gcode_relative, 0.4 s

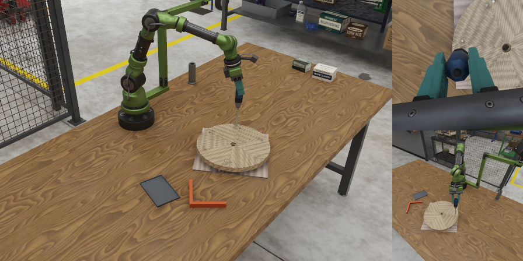R 421 224 235, 22 20 -95, 65 -76 -1, 31. Camera 1272 -1065 1079, -53 63 -57, 76 65 2

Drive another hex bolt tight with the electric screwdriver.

G91 G1 X-1.8 Y0.6 Z-2.5 A0.0 B0.0 C0.0 S0.0
